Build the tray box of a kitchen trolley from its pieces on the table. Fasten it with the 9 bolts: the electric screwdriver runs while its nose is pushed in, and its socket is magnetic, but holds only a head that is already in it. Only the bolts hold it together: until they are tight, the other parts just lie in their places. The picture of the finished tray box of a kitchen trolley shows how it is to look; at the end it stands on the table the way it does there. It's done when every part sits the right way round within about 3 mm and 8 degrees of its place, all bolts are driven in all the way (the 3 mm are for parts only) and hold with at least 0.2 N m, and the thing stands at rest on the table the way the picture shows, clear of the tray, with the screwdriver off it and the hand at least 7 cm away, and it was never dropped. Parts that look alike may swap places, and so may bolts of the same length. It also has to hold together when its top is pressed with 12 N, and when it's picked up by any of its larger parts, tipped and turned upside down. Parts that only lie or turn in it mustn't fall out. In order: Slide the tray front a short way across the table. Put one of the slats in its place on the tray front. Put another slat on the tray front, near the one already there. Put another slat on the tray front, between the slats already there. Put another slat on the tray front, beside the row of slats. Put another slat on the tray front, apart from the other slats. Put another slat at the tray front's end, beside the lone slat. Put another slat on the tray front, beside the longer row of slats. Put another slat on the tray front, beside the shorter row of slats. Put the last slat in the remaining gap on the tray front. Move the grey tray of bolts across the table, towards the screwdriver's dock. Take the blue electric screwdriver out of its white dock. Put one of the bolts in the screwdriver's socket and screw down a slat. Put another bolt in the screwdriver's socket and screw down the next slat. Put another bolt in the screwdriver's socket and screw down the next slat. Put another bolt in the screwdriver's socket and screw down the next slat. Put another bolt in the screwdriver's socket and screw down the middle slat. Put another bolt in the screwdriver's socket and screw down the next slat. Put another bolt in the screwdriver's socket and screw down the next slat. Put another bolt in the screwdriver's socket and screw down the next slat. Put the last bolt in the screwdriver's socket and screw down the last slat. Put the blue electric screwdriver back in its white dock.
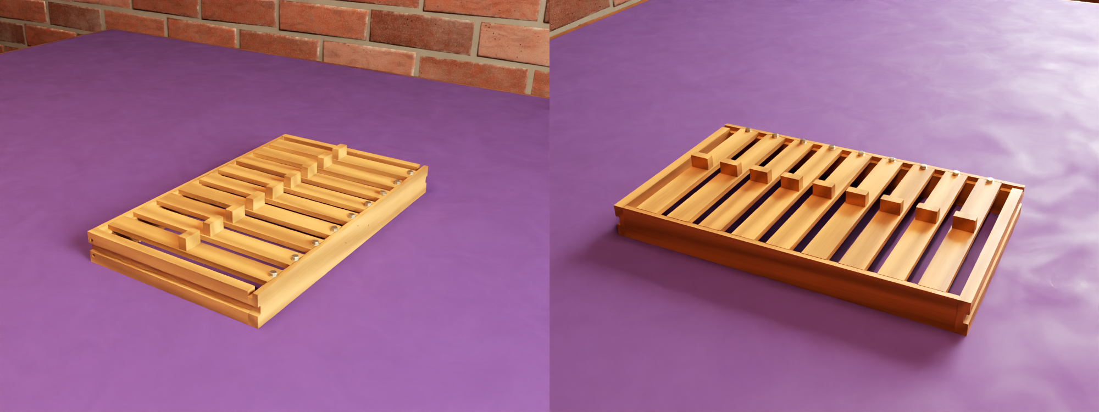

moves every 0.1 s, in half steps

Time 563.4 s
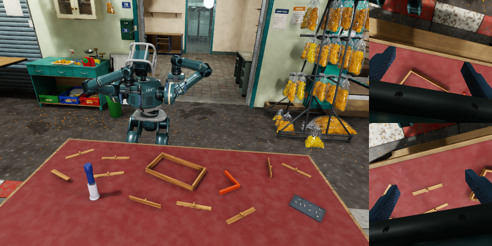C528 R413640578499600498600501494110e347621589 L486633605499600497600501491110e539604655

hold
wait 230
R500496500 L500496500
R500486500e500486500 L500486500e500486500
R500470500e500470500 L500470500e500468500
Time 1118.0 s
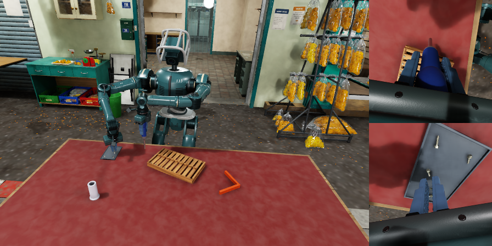C528 R390710546487597523416501446008e366631597 L443674535501600500539500592036e516624549

R500510500
R500510500
R500510500
R500508500
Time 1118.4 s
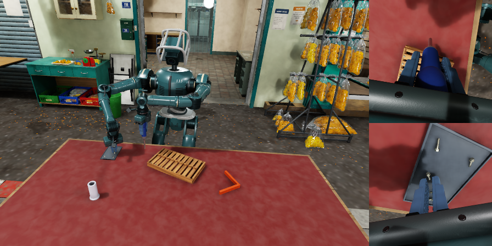C528 R390712546487597523416501446008e367632596 L443674535501600500539500592036e516624549

R500504500
R500504500
hold
R502504501
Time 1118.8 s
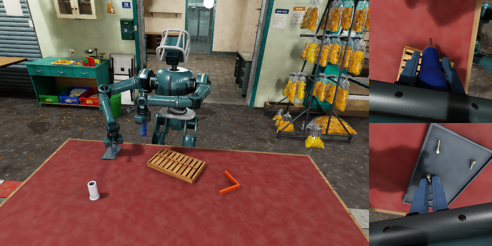C528 R390713546487597523416501446008e367633596 L443674535501600500539500592036e516624549

R502504501
R501504503
R500500500
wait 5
R499500502500500500492
hold
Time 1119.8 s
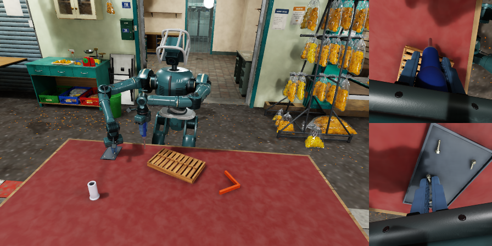C528 R390713546487597523416501446003e367633596 L443674535501600500539500592036e516624549

hold
R502500501
hold
R500500500
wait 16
R500496500
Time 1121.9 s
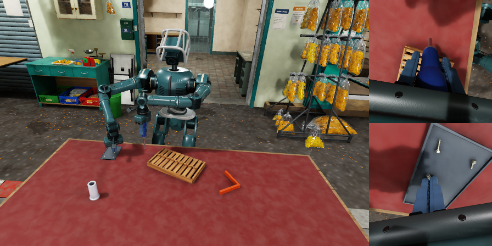C528 R390713546487597523416501446002e367633596 L443674535501600500539500592036e516624549

R500490500
R502476501
R506460502498498496500
R518452498495496487500
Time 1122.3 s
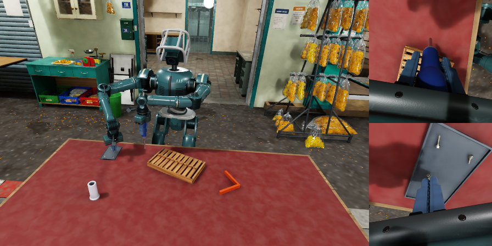C528 R390708546488597522416502446002e365630598 L443674535501600500539500592036e516624549

R532450495489492478500
R546456493482488466500
R558470489476484457500
R568484488472480452500
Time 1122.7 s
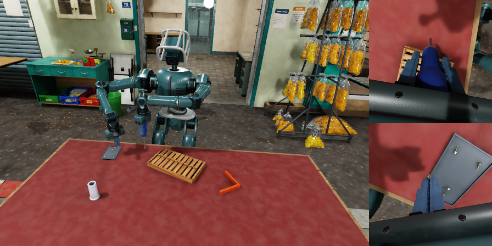C528 R398699545509599509423513438002e360629605 L443674535501600500539500592036e516624549

R572492491466480450500
R573496489462480450500
R573496489461482451500
R574496487459482453500
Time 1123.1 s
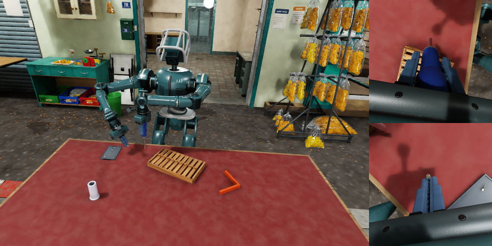C528 R412699544544589488440520423002e356635614 L443674535501600500539500592036e516624549

R573496489457484454500
R570500490454486454500
R566506492454488457500
R559516492459492465500
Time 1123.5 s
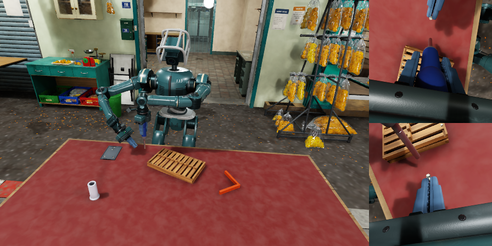C528 R425700543572563470454510412002e355647620 L443674535501600500539500592036e516624549

R553524490466496472500
R544528489476498479500
R534528489486498488500
R526520491493498495500
